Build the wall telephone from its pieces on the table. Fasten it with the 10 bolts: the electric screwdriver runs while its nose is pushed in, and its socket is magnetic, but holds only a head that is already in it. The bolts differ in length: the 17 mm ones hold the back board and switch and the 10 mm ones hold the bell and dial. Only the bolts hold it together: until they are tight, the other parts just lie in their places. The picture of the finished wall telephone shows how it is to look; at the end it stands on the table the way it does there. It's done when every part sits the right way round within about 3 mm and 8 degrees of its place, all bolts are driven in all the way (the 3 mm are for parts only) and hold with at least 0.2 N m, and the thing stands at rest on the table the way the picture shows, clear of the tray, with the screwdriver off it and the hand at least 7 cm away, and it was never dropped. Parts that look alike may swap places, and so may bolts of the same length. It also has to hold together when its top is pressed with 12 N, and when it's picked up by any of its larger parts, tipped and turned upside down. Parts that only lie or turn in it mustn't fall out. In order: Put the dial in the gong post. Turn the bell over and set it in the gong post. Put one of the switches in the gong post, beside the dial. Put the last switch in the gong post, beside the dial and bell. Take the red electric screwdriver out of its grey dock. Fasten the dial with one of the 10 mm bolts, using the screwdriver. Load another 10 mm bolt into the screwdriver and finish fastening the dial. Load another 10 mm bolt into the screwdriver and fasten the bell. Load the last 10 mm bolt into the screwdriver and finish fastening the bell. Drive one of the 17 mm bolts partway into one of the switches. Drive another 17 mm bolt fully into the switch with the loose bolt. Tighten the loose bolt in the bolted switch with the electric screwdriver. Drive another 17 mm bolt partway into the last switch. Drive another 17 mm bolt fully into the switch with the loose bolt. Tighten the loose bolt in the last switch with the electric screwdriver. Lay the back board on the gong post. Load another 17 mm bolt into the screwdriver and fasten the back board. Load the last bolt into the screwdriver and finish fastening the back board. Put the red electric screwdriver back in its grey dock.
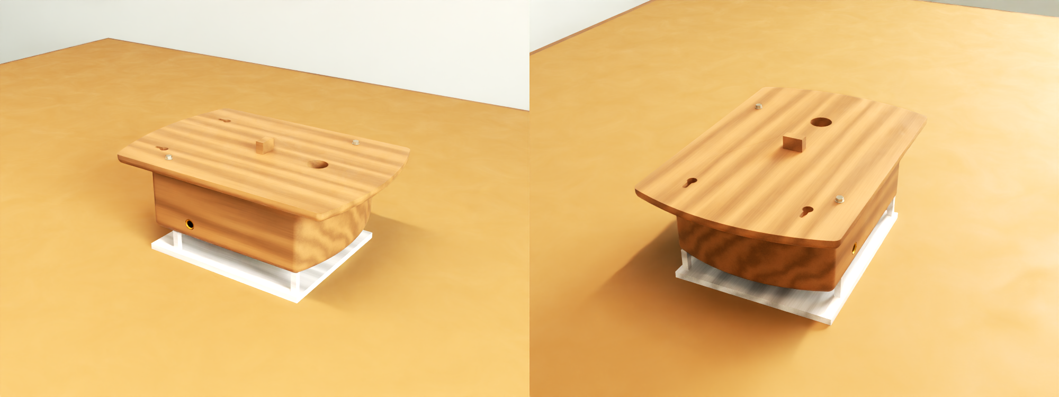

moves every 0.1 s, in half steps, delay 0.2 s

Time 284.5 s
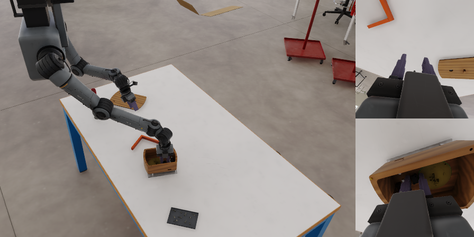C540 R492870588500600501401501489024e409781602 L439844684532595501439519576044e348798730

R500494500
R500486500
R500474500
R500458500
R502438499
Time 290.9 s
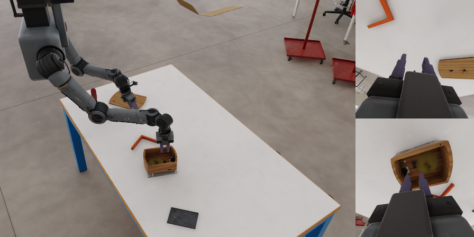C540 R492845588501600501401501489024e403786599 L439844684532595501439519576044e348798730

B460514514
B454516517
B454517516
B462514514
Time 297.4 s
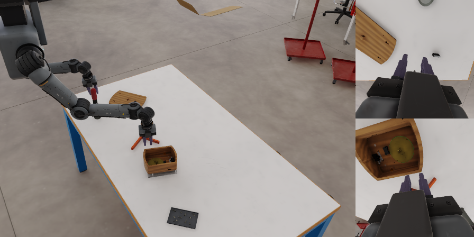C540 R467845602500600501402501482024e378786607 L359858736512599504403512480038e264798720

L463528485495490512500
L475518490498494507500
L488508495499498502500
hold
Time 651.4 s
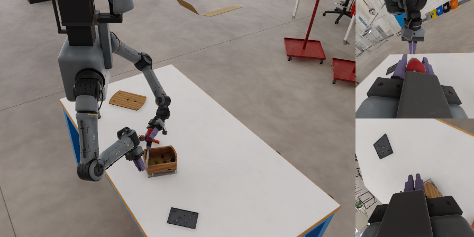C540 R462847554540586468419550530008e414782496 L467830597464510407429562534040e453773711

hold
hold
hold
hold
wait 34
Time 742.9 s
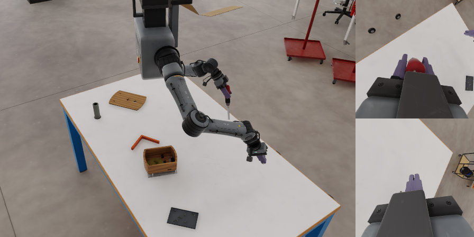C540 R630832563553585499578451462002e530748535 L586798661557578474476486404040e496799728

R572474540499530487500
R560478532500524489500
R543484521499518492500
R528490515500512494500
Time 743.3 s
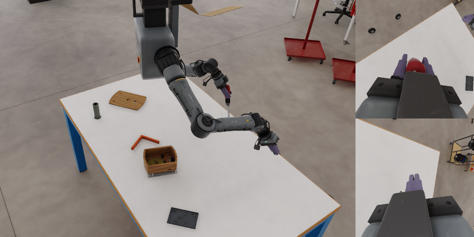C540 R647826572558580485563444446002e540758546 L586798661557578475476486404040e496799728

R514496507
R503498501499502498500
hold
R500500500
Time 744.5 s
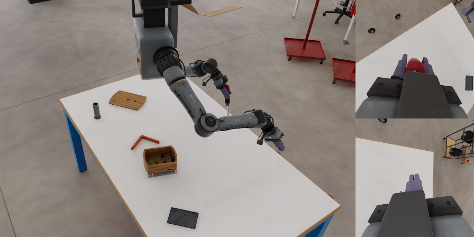C540 R649824572560577480555442441002e539760547 L584798658557578474475486404040e493799725

B459480491
B453477489
B447475488
B443474487
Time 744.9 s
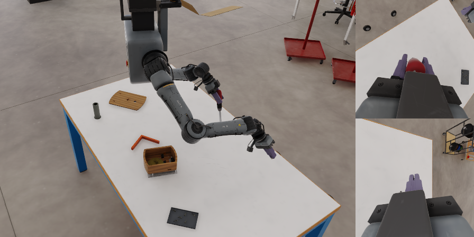C540 R631824555560577478554442439002e519760533 L568798643556578472472486405040e479799713

B441473487
B440472486
B440472486
B443473487
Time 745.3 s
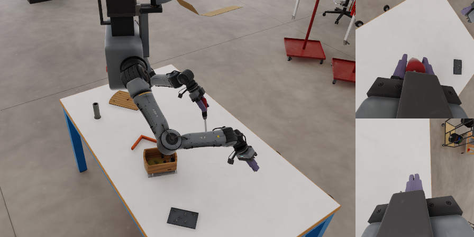C540 R602824532559577476551442437002e490760514 L543798622555578470468486406040e458799696

B446474488
B451476489
B457479490
B463483491
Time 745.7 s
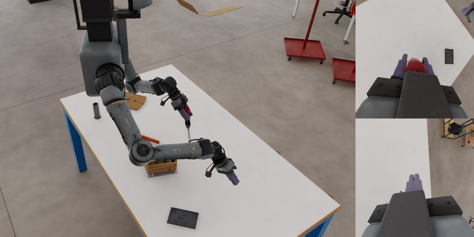C540 R575824510558577474549442435002e463760498 L519798603553578468465486407040e437799680

B471486493
B480490495
B488494497
hold
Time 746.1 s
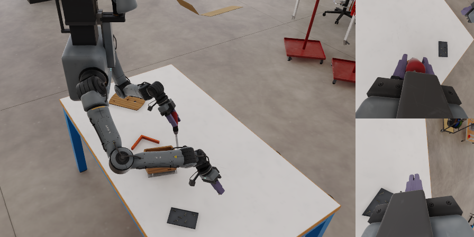C540 R559824499557577472547442434002e447760489 L506799593553578467463486408040e426799672

hold
hold
hold
hold
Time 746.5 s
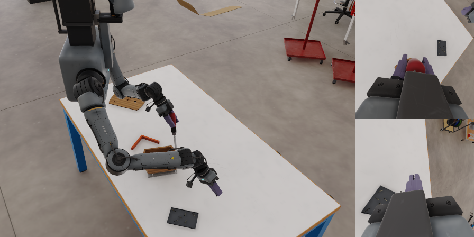C540 R559824499557577472547442434002e446760488 L505798593553578467463486408040e425799671

hold
hold
hold
hold
hold
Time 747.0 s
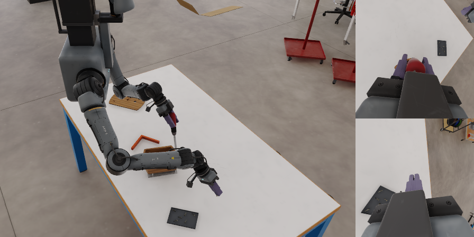C540 R559824498557577472547442434002e446760488 L505798593553578467463486408040e425799671

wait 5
Re495514507
Re485536518
R501500502e481550527
Re479552533
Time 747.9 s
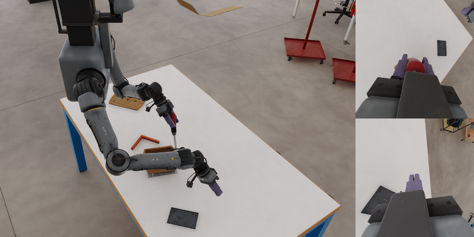C540 R559824498557577472547442434002e444764490 L505798593553578467463486408040e425799671

Re480552537
Re480552541
Re482550545
R500500500e486544547
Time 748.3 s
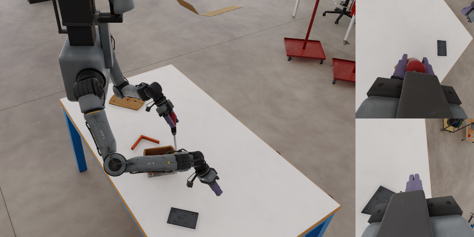C540 R559824498557578473547442434002e440776498 L505798593553578467463486408040e425799671

Re487542549
Re490538552
Re493534552
Re495530551
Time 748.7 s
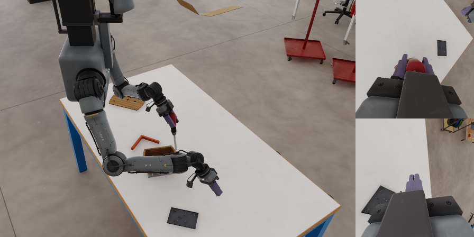C540 R559824498557578473547442434002e438785510 L505798593553578467463486408040e425799671

Re497526548
hold
hold
R501498497
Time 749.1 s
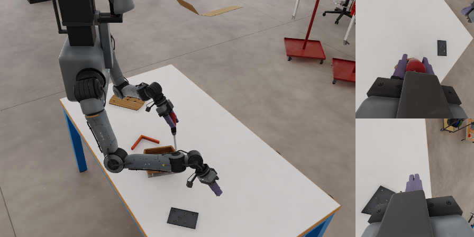C540 R559824499557577472547442434002e437790519 L505798593553578467463486408040e425799671

hold
hold
hold
hold
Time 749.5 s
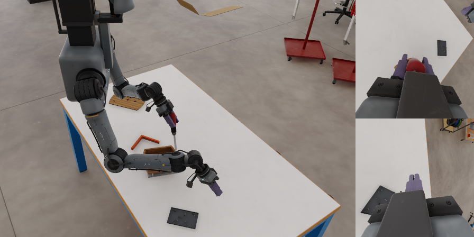C540 R559824498557577472547441434002e437790519 L505798593553578467463486408040e425799671

R500500500
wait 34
R501500502
R501502509503504501500
R498504520504510502500
R494508538506520503500
R491514556511528503500
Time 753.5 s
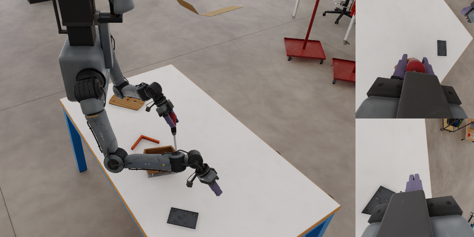C540 R559824500556578472546443432002e438791520 L505798593553578467463486408040e425799671

R488520576514536504500 L502504503495498496500
R486524589515542505500 L501508506489494493500
R485526594517544506500 L502516511483488487500
R483524595518544508500 L503522512476484482500
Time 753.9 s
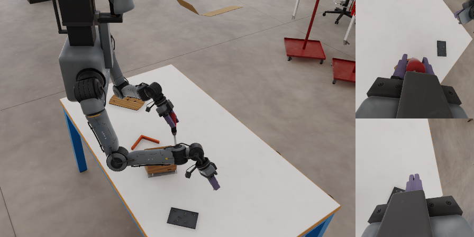C540 R556828514547582467529450418002e441790523 L505799593555576466463485408040e423799674

R485522599518544508500 L505528516468480477500
R484522597517544506500 L504532519463478473500
R486522596517544506500 L504534523462476471500
R487522598517544506500 L501534522462476471500
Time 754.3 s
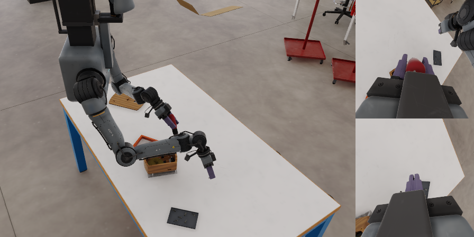C540 R553833535530589465501463407002e450789531 L506805596570559460473471408040e417799689

R487520598517544506500 L500534523462476471500
R484518597517542506500 L501532525462476471500
R485518590516540504500 L502530520466480473500
R489518578515534505500 L506528510472484479500
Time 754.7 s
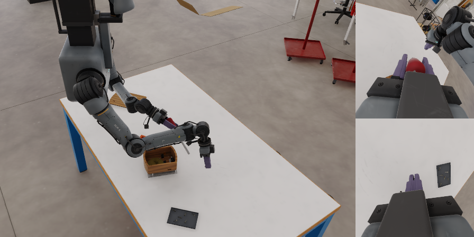C540 R550838557515594470470475408002e458786546 L507813602588530462480450416040e405800692

R493512557510526506500 L514524501480488486500
R499506538505516501500 L519518496488492491500
R499506519504508500500 L517512493493496495500
L511506491
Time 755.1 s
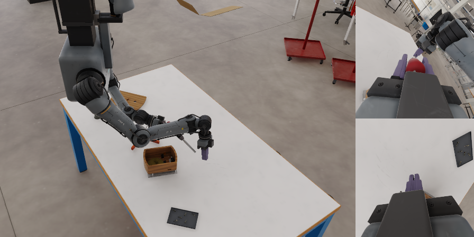C540 R547841572505597476450482416002e461784556 L509819603594510468481438424040e403801686

L507502496
hold
hold
hold
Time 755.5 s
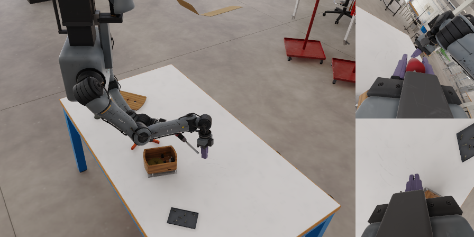C540 R547842573505597478448483416002e461784557 L511820602595508469481437425040e404801684

hold
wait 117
L506498499
L510498497
L514500496
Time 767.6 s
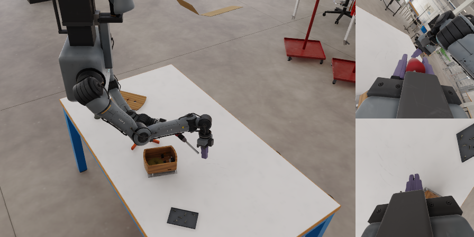C540 R547842573505597478448483416002e461784557 L511820602595508469481437425040e404801684

L515502494
L514502492
L509502492
L505502497
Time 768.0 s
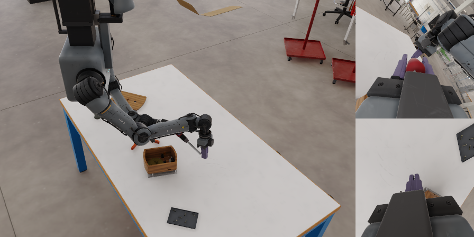C540 R547842573505597478448483416002e461784557 L514821601595508469481437425040e406801682

L503500498
L505500497
L504500495
hold
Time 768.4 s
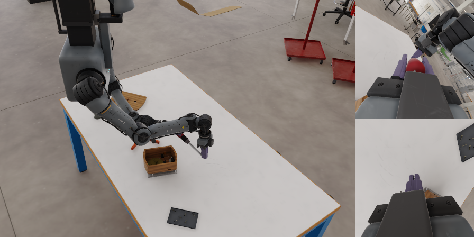C540 R547842573505597478448483416002e461784557 L515821600595508469481437425040e407802681

hold
hold
hold
hold
L502500499
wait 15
L500500500
L496504500
hold
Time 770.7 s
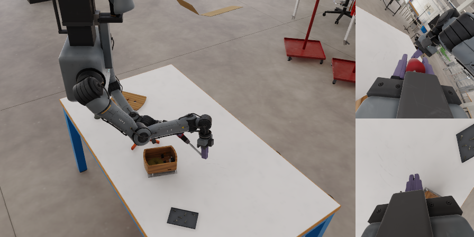C540 R547842573505597478448483416002e461784557 L515821600595508469481437425040e407802681

R500498500 L498498497
L500494496
L503496501
L505500504
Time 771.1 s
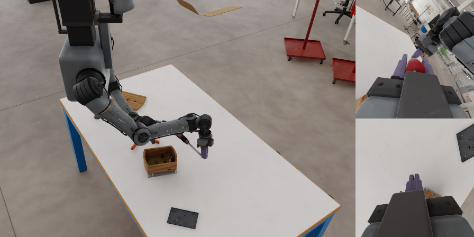C540 R547842573505597478448483416002e461784557 L515822600595508469481437425040e406802681

L501504502
L499502498
L500496496
L503494498
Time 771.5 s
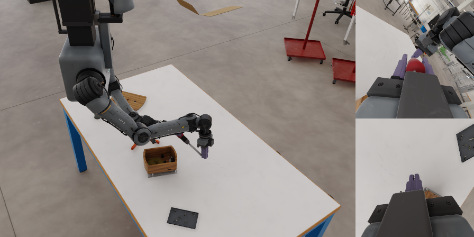C540 R547842573505597478448484416002e461784557 L515822600595508469481437425040e406802681

L504500502
L502504503
L499504498
L499500494
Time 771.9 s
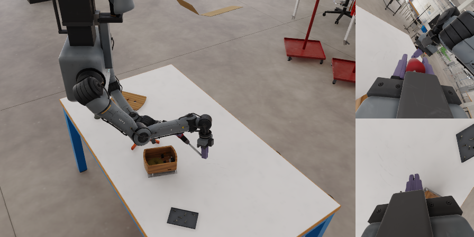C540 R547842573505597478448484416002e461784557 L515822600595508469481437425040e407802681

L502496496
L505494501500500500500
L503500505
L502504503
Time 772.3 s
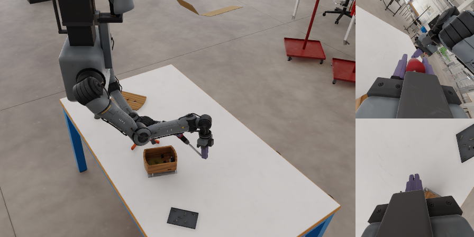C540 R547842573505597478448483416002e461784557 L515822599595508469481437425040e406802681

L502502499
hold
L503498498
hold
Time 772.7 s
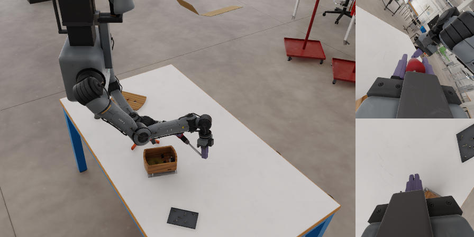C540 R547842573505597478448484416002e461784557 L515822600595508469481437425040e406802681

L502500499
hold
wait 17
L503498498507502496500
L502498496516508488500
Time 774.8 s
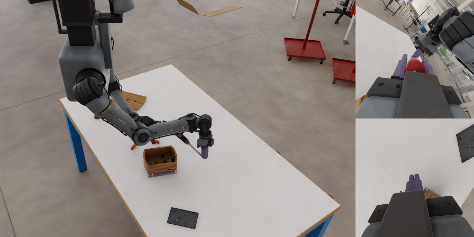C540 R547842573505597478448483416002e461784557 L515822600595508469481437425040e406802680

L502498496524512482500
L502498496527514480500
L501496495529516479500
L503496494529514479500
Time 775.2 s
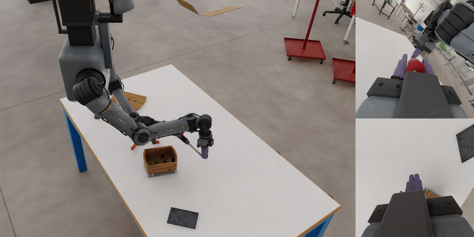C540 R547842573505597478448483416002e461784557 L515822599592502462467452418040e410801685

L501498495527514480500
L500498496527516480500e534488531
L501498497522512483500
L502498499511506491500
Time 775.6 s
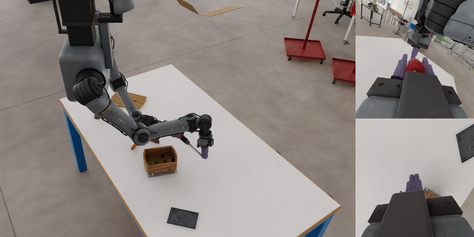C540 R547842573505597478448483416000e461784557 L515822598587497451452477415040e416799692

hold
hold
hold
L503498501
